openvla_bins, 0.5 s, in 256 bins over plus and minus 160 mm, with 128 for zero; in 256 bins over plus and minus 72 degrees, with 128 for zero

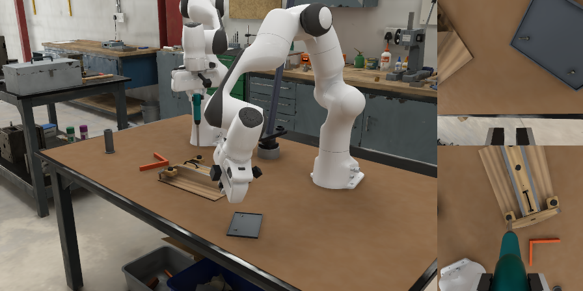R -87 -192 1709, 4 96 28, -86 18 -47, 34. L 13 129 1329, -26 74 62, 26 68 -69, 12. Camera 686, -1 -95 -33

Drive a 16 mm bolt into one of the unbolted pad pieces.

128 145 138 128 128 128 1 151 144 104 94 186 137 37
